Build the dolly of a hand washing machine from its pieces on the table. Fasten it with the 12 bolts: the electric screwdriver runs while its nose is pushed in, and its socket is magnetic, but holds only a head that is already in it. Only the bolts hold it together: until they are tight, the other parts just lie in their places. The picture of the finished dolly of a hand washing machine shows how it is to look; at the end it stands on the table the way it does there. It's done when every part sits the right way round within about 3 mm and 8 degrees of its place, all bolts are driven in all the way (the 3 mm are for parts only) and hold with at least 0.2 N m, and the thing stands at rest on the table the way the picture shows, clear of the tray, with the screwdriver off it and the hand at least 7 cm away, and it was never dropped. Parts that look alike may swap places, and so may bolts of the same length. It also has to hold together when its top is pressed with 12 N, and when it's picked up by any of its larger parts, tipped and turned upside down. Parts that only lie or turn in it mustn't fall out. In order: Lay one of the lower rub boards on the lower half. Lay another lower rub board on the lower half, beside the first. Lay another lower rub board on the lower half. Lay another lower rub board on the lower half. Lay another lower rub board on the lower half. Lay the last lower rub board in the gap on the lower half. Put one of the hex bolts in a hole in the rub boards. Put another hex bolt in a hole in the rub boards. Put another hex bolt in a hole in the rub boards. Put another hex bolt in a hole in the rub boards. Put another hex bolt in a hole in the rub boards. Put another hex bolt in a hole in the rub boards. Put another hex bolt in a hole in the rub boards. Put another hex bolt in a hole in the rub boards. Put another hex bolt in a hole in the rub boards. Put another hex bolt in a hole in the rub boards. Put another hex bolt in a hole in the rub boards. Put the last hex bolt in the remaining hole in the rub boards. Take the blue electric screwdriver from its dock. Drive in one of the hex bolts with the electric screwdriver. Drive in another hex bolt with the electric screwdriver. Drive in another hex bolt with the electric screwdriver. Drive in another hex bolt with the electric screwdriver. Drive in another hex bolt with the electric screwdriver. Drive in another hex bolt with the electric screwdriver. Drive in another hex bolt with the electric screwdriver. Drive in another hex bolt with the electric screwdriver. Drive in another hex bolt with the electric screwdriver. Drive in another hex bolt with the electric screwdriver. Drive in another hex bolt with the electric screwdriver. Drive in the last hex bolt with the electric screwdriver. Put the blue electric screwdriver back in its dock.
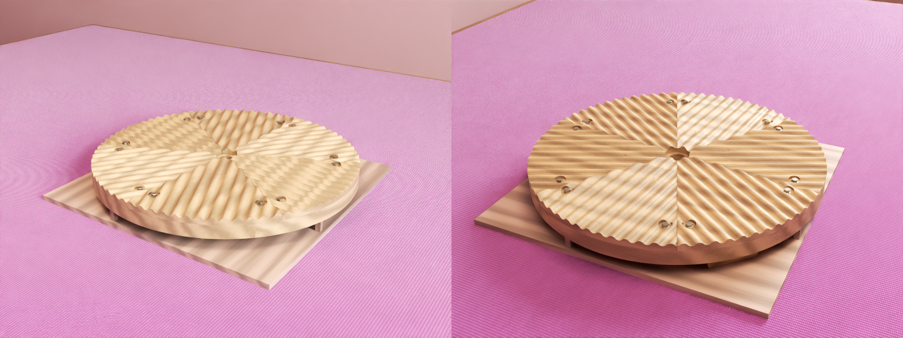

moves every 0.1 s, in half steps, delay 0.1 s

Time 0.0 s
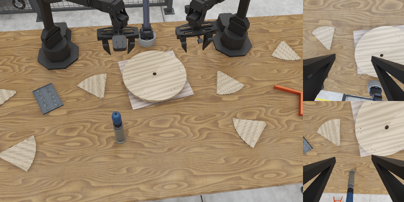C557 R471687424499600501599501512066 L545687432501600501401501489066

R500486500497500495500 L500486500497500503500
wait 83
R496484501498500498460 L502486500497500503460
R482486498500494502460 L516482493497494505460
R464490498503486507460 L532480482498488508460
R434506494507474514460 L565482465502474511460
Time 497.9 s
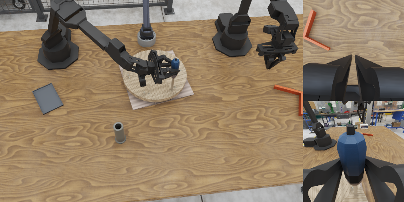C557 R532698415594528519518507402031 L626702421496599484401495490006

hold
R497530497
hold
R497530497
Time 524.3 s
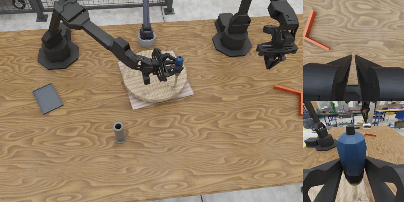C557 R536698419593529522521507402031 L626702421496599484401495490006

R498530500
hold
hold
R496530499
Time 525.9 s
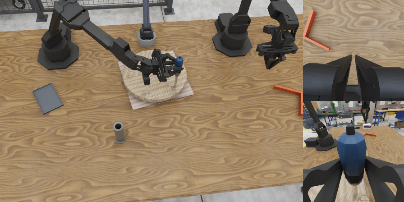C557 R536698419593528522521507402031 L626702421496599484401495490006

hold
hold
R496532499497500505500
hold
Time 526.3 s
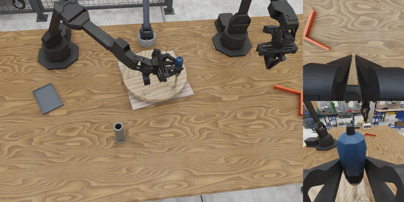C557 R536699419593528522521507402031 L626702421496599484401495490006

hold
hold
R498532500
hold
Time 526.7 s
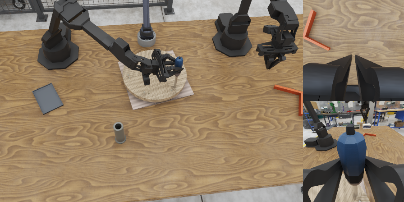C557 R536699419594528521520507402031 L626702421496599484401495490006

hold
hold
hold
R498532500
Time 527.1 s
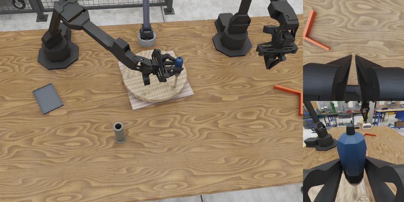C557 R536699419593528521520507402031 L626702421496599484401495490006

hold
hold
hold
hold
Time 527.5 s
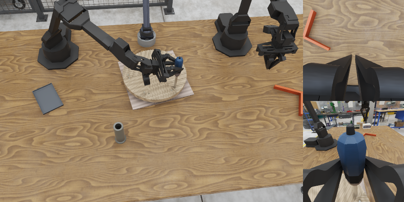C557 R536699419593528521520507402031 L626702421496599484401495490006

hold
hold
hold
hold
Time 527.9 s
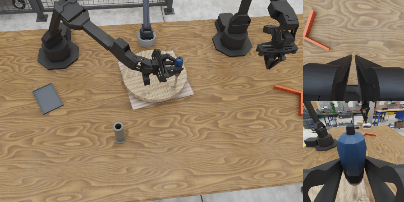C557 R536699419593528521520507402031 L626702421496599484401495490006

R498528500
R498516500495498503500
R498500500494498501500
R496478501493498496500
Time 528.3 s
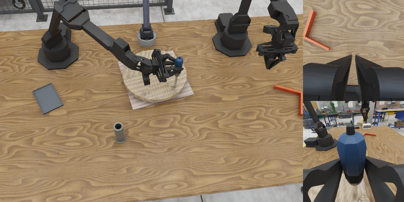C557 R536699419594528521520507402031 L626702421496599484401495490006

R497458503493498494500
R497442503491498492500
R497432503494500491500
R497426503494500489500
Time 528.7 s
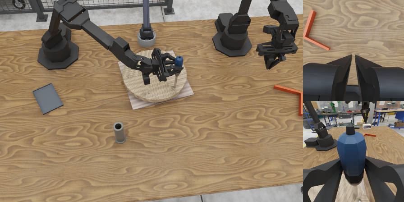C557 R535698419593528522521507402031 L626702421496599484401495490006

R498418502
R497412503
R496406501
R494396501
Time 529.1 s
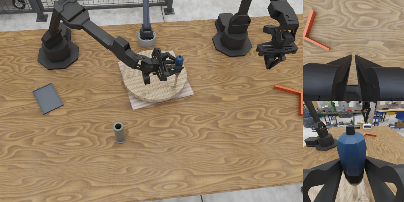C557 R536697419593529522521506402031 L626702421496599484401495490006

R493392503
R493396505
R493402505
hold
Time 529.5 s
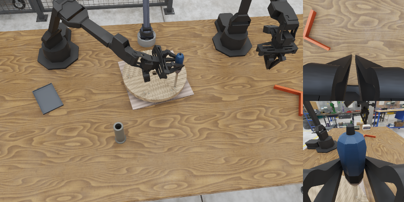C557 R535693419593529522520508402031 L626702421496599484401495490006

hold
hold
hold
hold
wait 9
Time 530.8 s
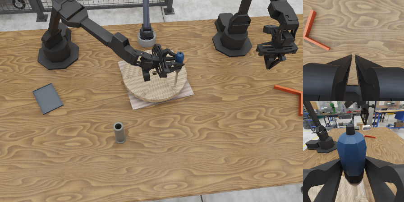C557 R535692419593529522520507402031 L626702421496599484401495490006

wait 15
R498422512495498487500
R504418528494496489500
R517424553496490489500
R535440585497484493500
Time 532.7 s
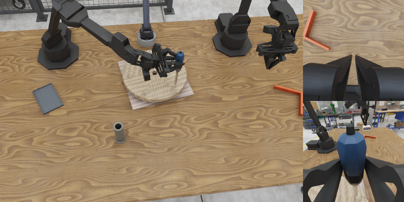C557 R536691421593529523521508403031 L626702421496599484401495490006

R546450612497478493500
R548460629497474493500
R542474619497476493500
R532484591499482494500
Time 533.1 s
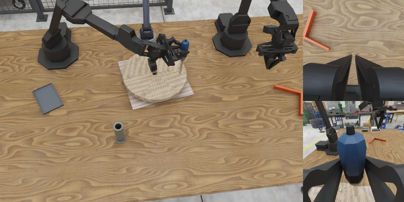C557 R543689439590529534533507406031 L626702421496599484401495490006

R521484554
R512478521
R505472503
R503468497499502494500
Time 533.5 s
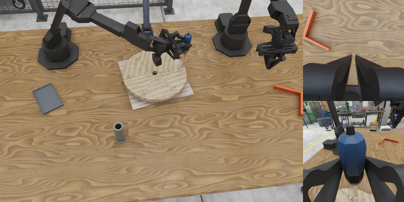C557 R545691446588529538538508408031 L626702421496599484401495490006

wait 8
R498456500498502491500
R492440500497502487500
R489438504495502487500
R487444505493502486500
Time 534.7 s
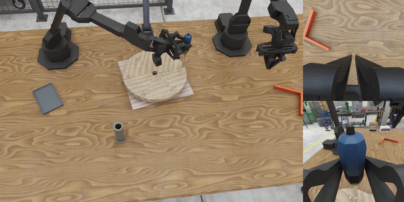C557 R545692446588529538537508408031 L626702421496599484401495490006

R487442505
R489442506
R495458505498500489500
R499476504500500492500
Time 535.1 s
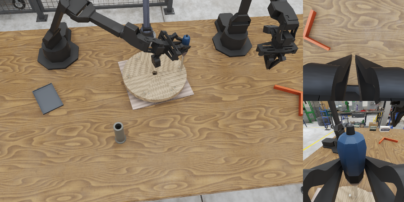C557 R544694446588529537537506407031 L626702421496599484401495490006

R502482502501500494500
R502486500
R502488500501502496500
R500490500
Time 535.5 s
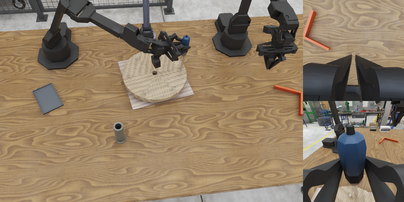C557 R544695446588529537537506407031 L626702421496599484401495490006

R500488500
R500488500499500496500
R502490502
R502488500498500498500
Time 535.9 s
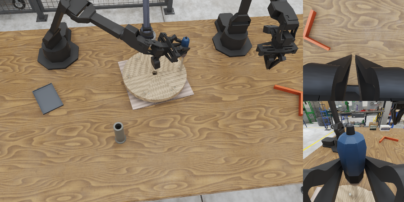C557 R544696446588529537537506407031 L626702421496599484401495490006

hold
hold
hold
hold
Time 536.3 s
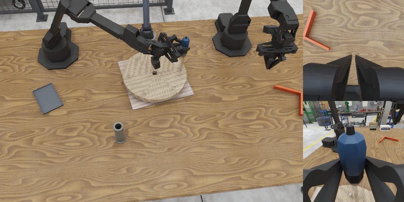C557 R544696446588529537537506407031 L626702421496599484401495490006

hold
hold
hold
hold
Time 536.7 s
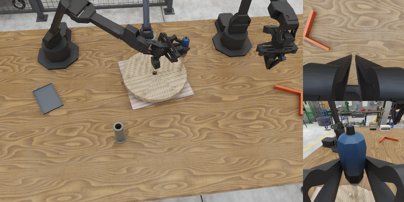C557 R544696446588529537537506407031 L626702421496599484401495490006

hold
R502484498499500496500
R501482496
R501488494
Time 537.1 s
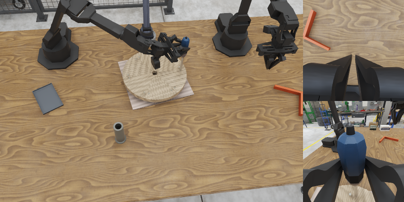C557 R544696446588529537537506407031 L626702421496599484401495490006

R501496494498498498500
R499510496498498500500
R497520497498498502500
R497526497497500503500
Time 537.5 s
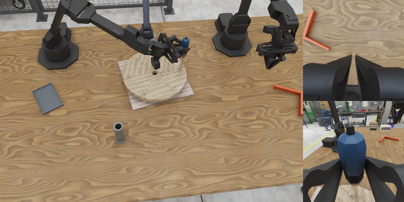C557 R544697446588528537537507407031 L626702421496599484401495490006

R497530497
R497530495
R497528495497500505500
hold
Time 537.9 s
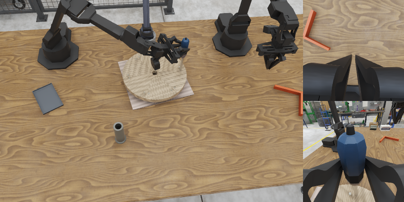C557 R544697446588528537537507407031 L626702421496599484401495490006

R499530496
hold
hold
hold
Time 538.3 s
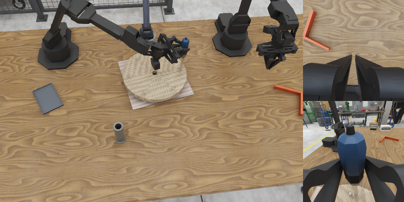C557 R544698446588528537537507407031 L626702421496599484401495490006

hold
R499530494
hold
hold
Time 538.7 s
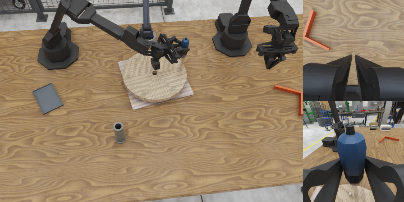C557 R544698446588528537537507407031 L626702421496599484401495490006

R499530496
hold
hold
R499530496
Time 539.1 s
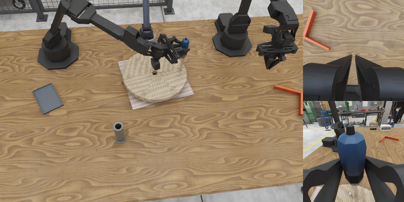C557 R544698446588528537537507407031 L626702421496599484401495490006

R497530495
hold
R497530495
hold
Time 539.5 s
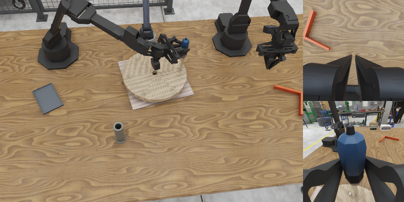C557 R544698446588528537537507407031 L626702421496599484401495490006

R497530495
hold
hold
hold
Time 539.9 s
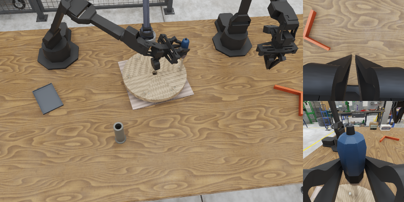C557 R544698446588528537537507407031 L626702421496599484401495490006

hold
hold
R497530493
hold
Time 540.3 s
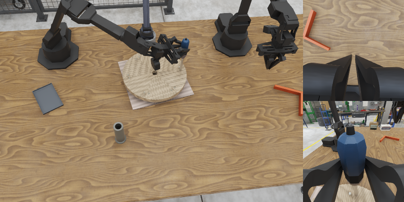C557 R544698446588528537537507407031 L626702421496599484401495490006

R497530493
hold
hold
hold
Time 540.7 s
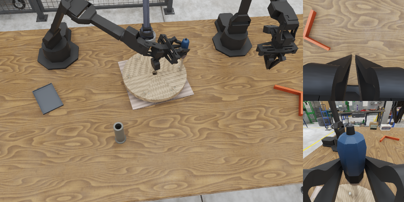C557 R544698446588529537537507407031 L626702421496599484401495490006

R497530493
hold
R497530495
hold
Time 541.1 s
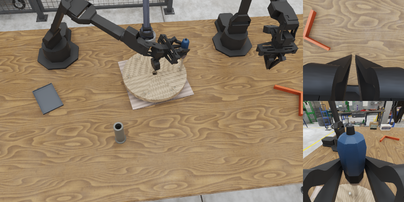C557 R544699446588529538537507407031 L626702421496599484401495490006

hold
hold
hold
hold
